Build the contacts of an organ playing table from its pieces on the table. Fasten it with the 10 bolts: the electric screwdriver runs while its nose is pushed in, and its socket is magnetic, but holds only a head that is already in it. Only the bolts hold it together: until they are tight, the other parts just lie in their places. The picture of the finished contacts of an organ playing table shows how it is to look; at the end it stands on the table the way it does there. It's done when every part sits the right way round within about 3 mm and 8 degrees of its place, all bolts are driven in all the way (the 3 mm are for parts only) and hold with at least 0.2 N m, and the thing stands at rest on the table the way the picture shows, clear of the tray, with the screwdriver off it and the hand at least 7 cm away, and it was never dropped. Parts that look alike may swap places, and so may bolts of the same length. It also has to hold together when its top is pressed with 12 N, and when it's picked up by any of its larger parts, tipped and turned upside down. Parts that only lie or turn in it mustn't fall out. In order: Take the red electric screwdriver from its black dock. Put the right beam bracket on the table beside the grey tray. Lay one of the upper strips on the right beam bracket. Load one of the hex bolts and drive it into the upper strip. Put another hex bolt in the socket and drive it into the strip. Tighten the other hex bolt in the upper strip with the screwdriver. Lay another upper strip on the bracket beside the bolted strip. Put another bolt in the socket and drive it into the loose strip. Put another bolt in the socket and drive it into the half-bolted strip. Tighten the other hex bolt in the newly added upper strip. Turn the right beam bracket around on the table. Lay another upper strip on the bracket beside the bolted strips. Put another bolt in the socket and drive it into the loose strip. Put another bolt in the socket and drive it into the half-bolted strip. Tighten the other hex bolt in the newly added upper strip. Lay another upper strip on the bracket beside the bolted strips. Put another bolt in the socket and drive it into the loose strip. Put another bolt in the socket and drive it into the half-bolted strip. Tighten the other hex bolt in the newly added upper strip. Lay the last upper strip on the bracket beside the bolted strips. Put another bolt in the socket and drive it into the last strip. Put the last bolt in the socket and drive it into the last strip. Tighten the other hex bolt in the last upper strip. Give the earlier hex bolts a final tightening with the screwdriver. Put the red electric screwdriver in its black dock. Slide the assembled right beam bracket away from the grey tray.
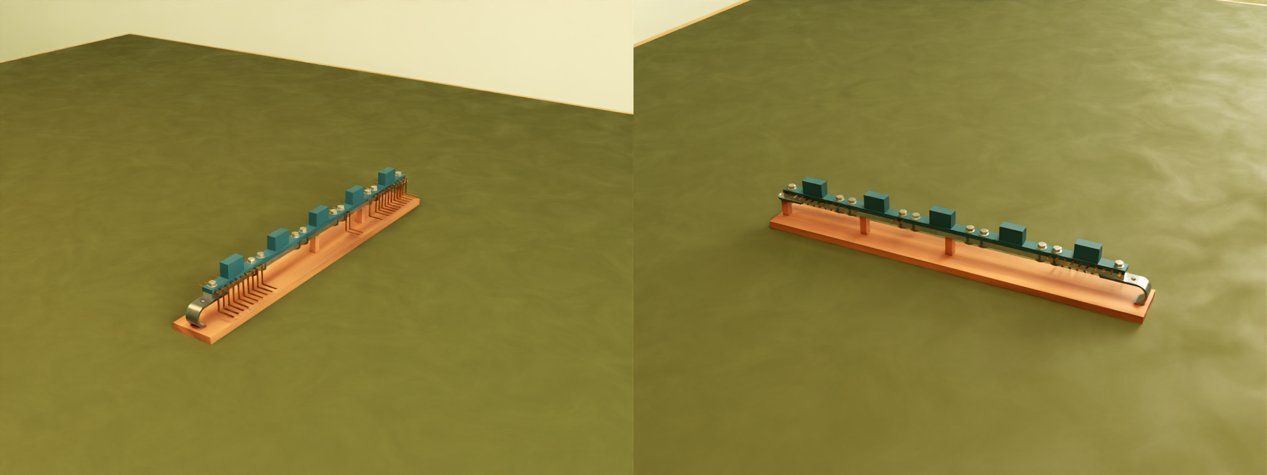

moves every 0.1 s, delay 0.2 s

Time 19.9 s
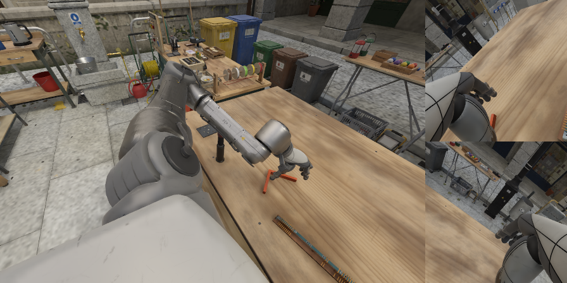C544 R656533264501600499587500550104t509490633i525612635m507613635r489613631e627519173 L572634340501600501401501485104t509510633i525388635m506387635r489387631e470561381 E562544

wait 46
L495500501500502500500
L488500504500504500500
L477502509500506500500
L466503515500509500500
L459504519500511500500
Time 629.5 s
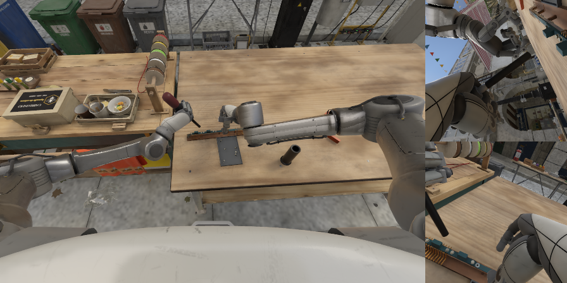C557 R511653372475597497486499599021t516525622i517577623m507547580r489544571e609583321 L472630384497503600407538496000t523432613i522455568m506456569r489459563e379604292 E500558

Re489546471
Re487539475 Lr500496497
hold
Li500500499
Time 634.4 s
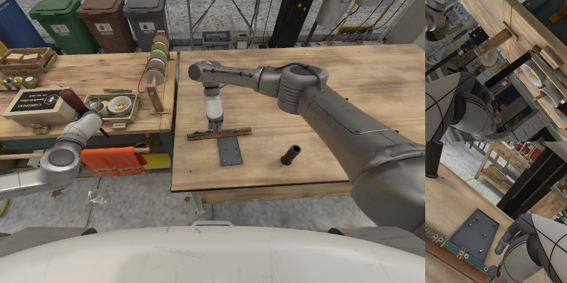C557 R506653371499600499515499401011t517532622i518570624m507547580r489544571e557573340 L388612356431507572428491431000t523432613i522455568m506456569r490459563e347561254 E500558

hold
Lm501495496
Li500500499
hold
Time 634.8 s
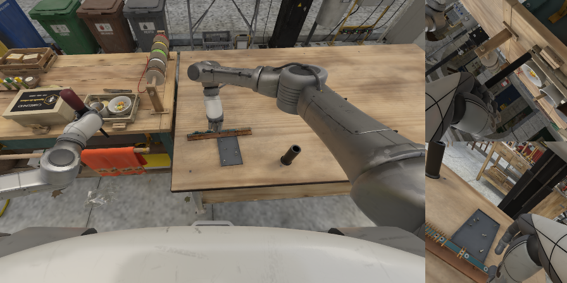C557 R506653371499600499516499401011t517532622i518570624m507547580r489544571e556573340 L388612356431507572428491431000t523432613i522455568m506457569r489459563e347561254 E500558

hold
hold
hold
Lm500495496
hold
hold
Lm499495497r500496497
hold
hold
hold
Lm500495496
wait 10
Lm501495496
hold
hold
hold
Li500501498
hold
hold
Lm499495496r499497497
hold
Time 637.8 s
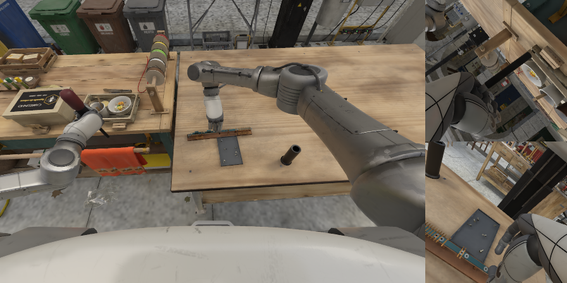C557 R506653371499600499516499401011t517532622i518570624m507547580r489544571e556573340 L388612356431507572428491431000t523432613i522455568m506457569r489459563e347561254 E500558

hold
hold
Li500500499m500495497
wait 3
R501502499 Lr500496497
R501506499
R502510499501501500500
R502512499
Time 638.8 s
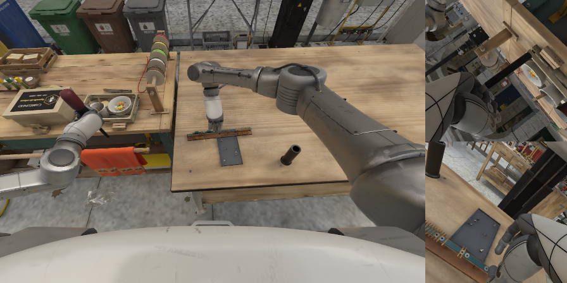C557 R506654371499600499516499401011t517532622i518570624m507547580r489544571e556573339 L388612356431507572428491431000t523432613i522455568m506457569r489459563e347561254 E500558

R502513498
R502511498
R501509499e491503498 Lm501495496
R501508499
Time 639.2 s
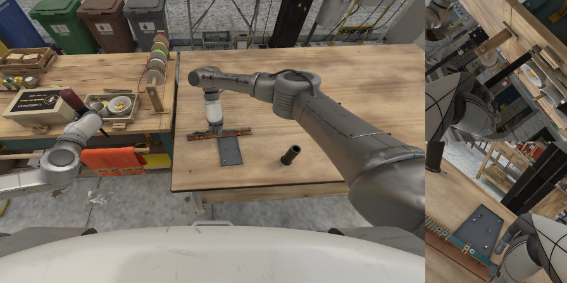C557 R506660371499600499515499401011t517532622i518570624m507547580r489544571e554576338 L388612356431507572428491431000t523432613i522455568m506456569r489459563e347561254 E500558

R501507499 Li499500499
R501506499
R501504498
R501502498 Lm500495496
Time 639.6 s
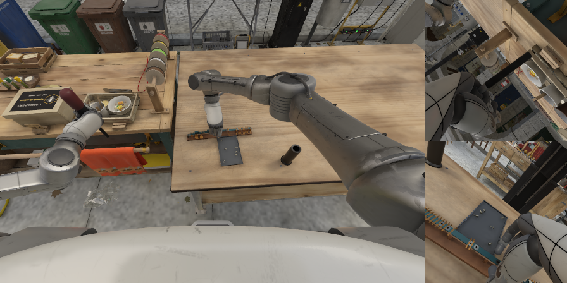C557 R507664371499600499515499401011t517532622i518570624m507547580r489544571e552578338 L388612356431507572428491431000t523432613i522455568m506457569r489459563e347561254 E500558

Lr500497497
hold
Rt500501500i500498500 Lm499495496
R501499499t501505500i501495500
R501499499500500501500i501495500
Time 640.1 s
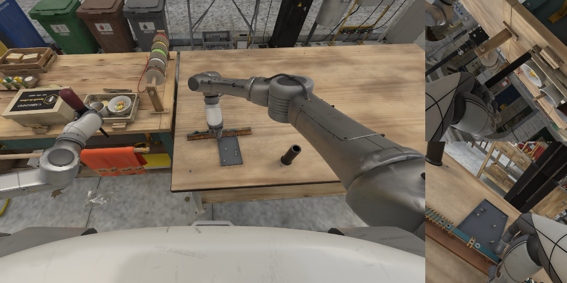C557 R506665371499600499515499401011t517532622i518570624m507547580r489544571e551578337 L388612356431507572428491431000t523432613i522455568m506457569r490459563e347561254 E500558

Rt501505500i501495500 Li500500498
Rt501505500i501495500
R501499498i500495500
Rt501504500i500495500
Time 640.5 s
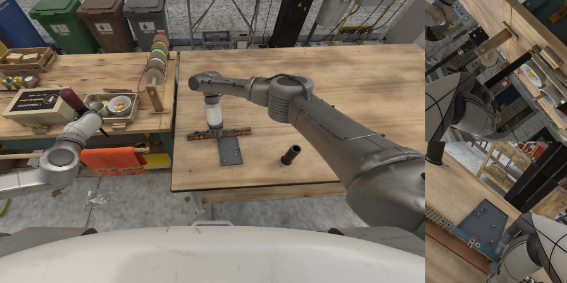C557 R506665371498600499515499401003t517537622i519564624m507547580r489544571e551579337 L388612356431507572428491431000t523432613i522455568m506457569r490459563e347561254 E500558

Rt500501500i499500499 L500498500i500501499m500496498
Rt500503499i500497498m500500499r500500499
Ri501497498m500500497r500500497 Lm501496499
Rt500503499i501496499m500500496 Lr499498499
Rr500500497 Lm500496500
